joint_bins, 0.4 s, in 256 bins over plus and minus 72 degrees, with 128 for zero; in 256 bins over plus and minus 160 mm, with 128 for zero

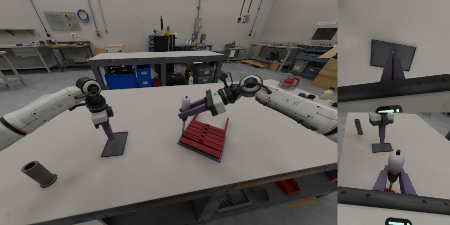R joints 81 42 -74 85 -58 56 -48, 563 -42 173, 15 83 -54, 98 -18 0, 30. L joints 75 46 -65 84 -102 102 152, 528 296 45, 0 -1 -100, 89 46 0, 2. Torso joints 232. Base. Camera 158 3 458, 82 3 -57, 4 -100 0

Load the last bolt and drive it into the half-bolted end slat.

130 125 125 126 125 130 131 39 128 129 129 128 130 127 121 0 133 128 128 128
